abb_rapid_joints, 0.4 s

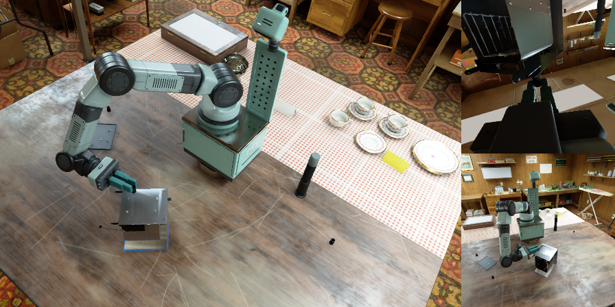R joints 32 66 7 88 51 102 24, 424 -48 225, -21 98 1, -98 -21 0, 14. Camera 862 542 1198, -58 -33 -75, -59 80 10
MoveAbsJ [31.6,65.8,7.2,88.1,50.8,102.4,24.2], vmax, fine, tool0;
g_MoveTo 13.7;

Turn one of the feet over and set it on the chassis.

MoveAbsJ [31.5,66.1,7.0,87.8,50.7,102.2,24.4], vmax, fine, tool0;
g_MoveTo 0.0;
